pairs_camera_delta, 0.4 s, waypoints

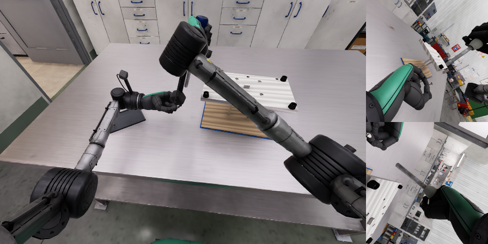R 85 -210 432, 78 -25 57, -60 -56 57, 0, tips 35 64 103, 20 39 66, 6 37 66, -9 33 61, -22 32 59. L -15 -43 537, 74 53 -42, -67 49 -55, 0, tips 18 -41 106, 19 -54 107, 6 -45 63, -10 -43 56, -22 -42 51. Base. Head 7 39. Camera 490, -2 -66 -75

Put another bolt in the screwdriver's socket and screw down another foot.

R: position x=-4 y=+50 z=-4 rotation rx=-0.1 ry=+8.0 rz=+13.1 thumb thumb_x=-1 thumb_y=+1 thumb_z=+0 index index_x=+1 index_y=+7 index_z=-10 middle middle_x=+0 middle_y=+8 middle_z=-6 ring ring_x=-1 ring_y=+9 ring_z=-4 little little_x=-1 little_y=+9 little_z=-11 | L: position x=-1 y=-1 z=+0 rotation rx=+0.0 ry=+0.0 rz=-0.1 thumb thumb_x=+1 thumb_y=-5 thumb_z=-3 index index_x=+1 index_y=+4 index_z=-3 middle middle_x=+0 middle_y=+0 middle_z=+0 ring ring_x=+0 ring_y=+0 ring_z=+0 little little_x=+1 little_y=+2 little_z=+1 | base forward=+0 left=+0 turn_left=+0.0
